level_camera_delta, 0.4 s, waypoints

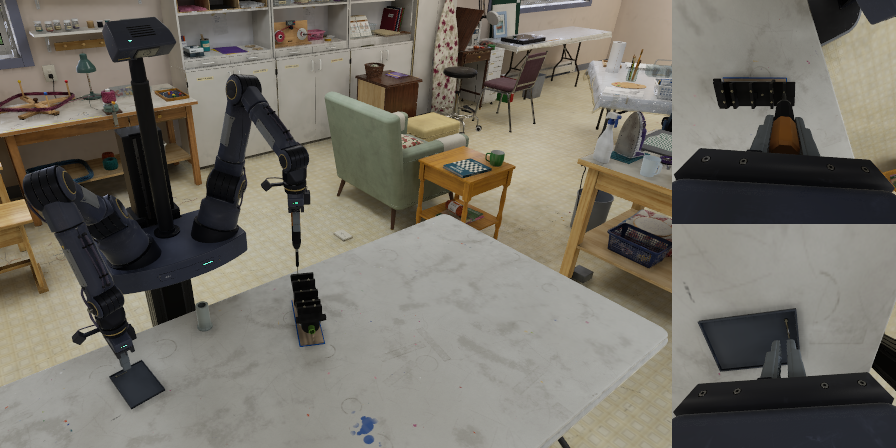R -581 1039 1019, 2 100 0, -65 1 76, 8. L -117 777 1355, 0 100 0, -10 0 99, 28. Base. Camera 1081, 1 50 87, 100 -1 0

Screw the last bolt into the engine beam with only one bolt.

R495500500500495503501 L500499500500500500472
